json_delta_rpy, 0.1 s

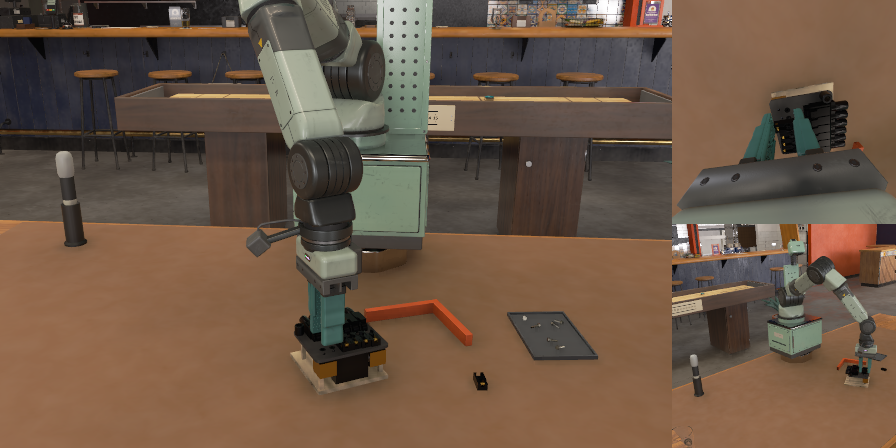R 495 -16 87, 0 0 -100, -87 -50 0, 28. Camera 1282 79 502, -94 -10 -32, -10 99 0

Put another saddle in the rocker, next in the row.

{"arm": {"position": {"x": 0.0, "y": 0.0, "z": -0.7}, "grip": 0.20}}
